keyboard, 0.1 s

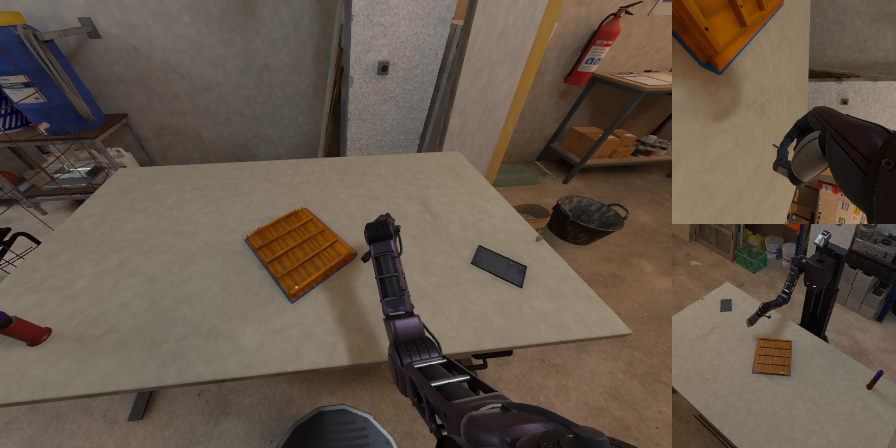R 171 538 479, 63 75 21, -35 4 94, 0, tips 15 35 90, 16 45 92, 6 37 56, -8 35 50, -18 34 45. Base. Head -5 45. Camera 631, 0 71 70, 100 0 0

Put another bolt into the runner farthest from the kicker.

> a11 f1 w3 i1 q4 l2
